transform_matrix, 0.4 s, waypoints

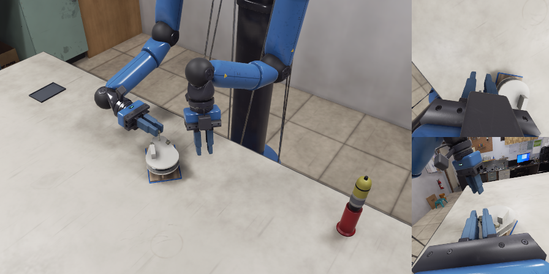R 470 4 92, 0 99 -11, 100 0 3, 13. L 463 180 102, 17 20 -96, 75 -66 0, 22. Base. Camera 1096 659 818, -61 -46 -65, -60 80 0
right matrix: -0.027 1.000 0.001 0.470 0.108 0.002 0.994 0.004 0.994 0.027 -0.108 0.092; gripper: 0.013
left matrix: 0.640 0.749 0.172 0.463 0.722 -0.662 0.199 0.180 0.263 -0.003 -0.965 0.102; gripper: 0.022
base: 0.000 0.000 0.000

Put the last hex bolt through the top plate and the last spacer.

right matrix: -0.025 1.000 -0.001 0.469 0.110 0.004 0.994 0.005 0.994 0.025 -0.110 0.090; gripper: 0.000
left matrix: 0.640 0.749 0.173 0.463 0.722 -0.663 0.199 0.180 0.264 -0.003 -0.965 0.102
